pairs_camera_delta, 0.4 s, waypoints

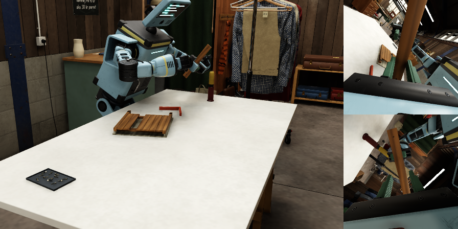R 128 -307 1965, 32 -16 93, -71 -69 13, 44. L 128 -291 2057, -41 26 -88, -71 -69 12, 29. Base. Camera 1328, 2 -96 -29

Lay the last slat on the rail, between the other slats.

R: position x=+6 y=+2 z=+53 rotation rx=+6.2 ry=+6.1 rz=-1.0 | L: position x=+0 y=+0 z=+0 grip=-29
